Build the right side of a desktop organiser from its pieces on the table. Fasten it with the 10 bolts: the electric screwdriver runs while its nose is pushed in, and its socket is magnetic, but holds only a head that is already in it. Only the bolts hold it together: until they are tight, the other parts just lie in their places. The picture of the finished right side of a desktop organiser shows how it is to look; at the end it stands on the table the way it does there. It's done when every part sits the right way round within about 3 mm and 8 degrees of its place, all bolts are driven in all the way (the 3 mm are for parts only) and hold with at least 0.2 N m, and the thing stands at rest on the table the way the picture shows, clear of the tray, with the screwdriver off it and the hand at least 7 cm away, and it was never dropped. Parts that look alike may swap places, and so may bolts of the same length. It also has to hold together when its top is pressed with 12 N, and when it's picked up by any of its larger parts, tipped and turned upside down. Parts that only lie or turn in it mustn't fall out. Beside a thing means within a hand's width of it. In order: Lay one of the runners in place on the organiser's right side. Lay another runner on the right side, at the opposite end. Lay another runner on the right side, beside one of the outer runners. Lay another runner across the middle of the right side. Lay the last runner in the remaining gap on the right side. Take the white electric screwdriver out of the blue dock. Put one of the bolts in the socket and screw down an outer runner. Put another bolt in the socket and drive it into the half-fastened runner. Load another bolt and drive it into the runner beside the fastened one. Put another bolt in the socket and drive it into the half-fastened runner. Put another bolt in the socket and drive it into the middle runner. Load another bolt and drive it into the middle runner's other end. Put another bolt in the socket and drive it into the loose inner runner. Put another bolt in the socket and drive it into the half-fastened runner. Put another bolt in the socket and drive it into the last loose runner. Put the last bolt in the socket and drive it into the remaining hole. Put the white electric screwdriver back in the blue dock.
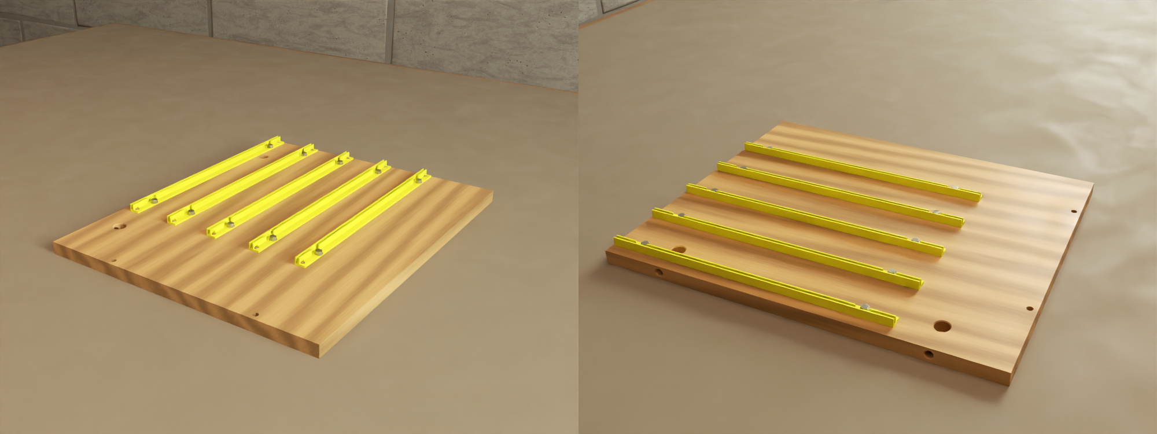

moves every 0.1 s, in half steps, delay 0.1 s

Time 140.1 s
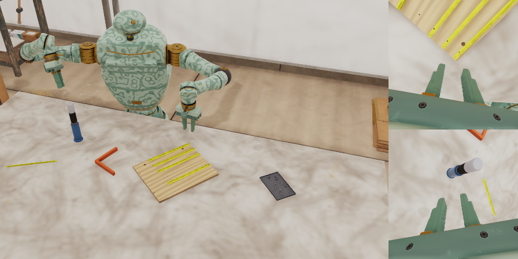C538 R342750651522592466501465406026e283736714 L497785612500600500411500545030e539745670

R482546421510496510500
R481550416512496511500
R479550414512496511500
R479550414512496511500
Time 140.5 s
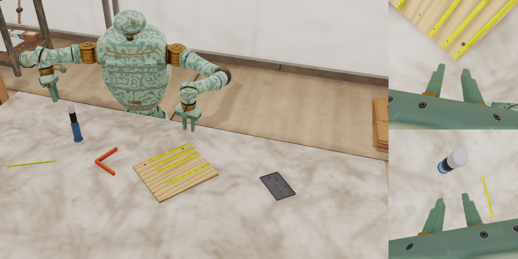C538 R338760635517595475506474404031e286737702 L497785612500600500411500545030e539745670

R479548414512496511500
R481548416512496511500
R481548416510496510503
R479548414510496510500
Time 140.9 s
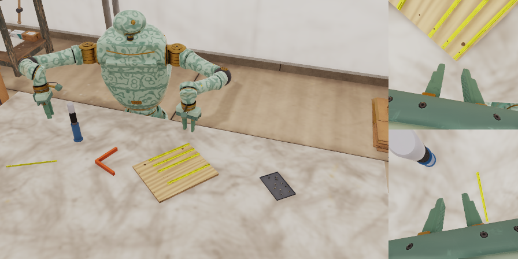C538 R333771617510598485511484402031e293738687 L497785612500600500411500545030e539745670

R481548416510496510500
R481548416512496511496
R481548418513496510500
R482546421511496508500
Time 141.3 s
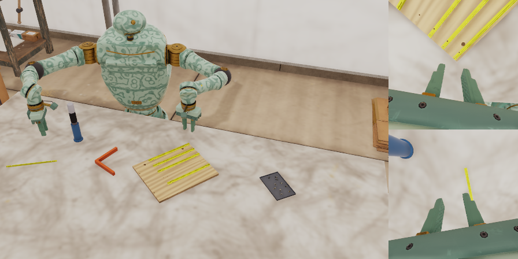C538 R329781599504600495515495401030e305738673 L497785612500600500411500545030e539745670

R487536438507496508500
R491522456502496507500
R495510476
R497502490499500502500
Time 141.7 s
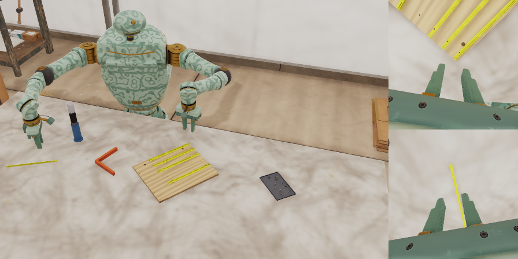C538 R327788587500600501517501402030e321738660 L497785612500600500411500545030e539745670

hold
hold
hold
hold
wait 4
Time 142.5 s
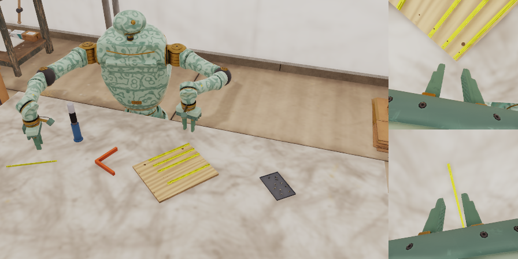C538 R326789587500600501517501401030e323738659 L497785612500600500411500545030e539745670

R499508502
R499526502
R497546500
R496562502499500502493
R497570500
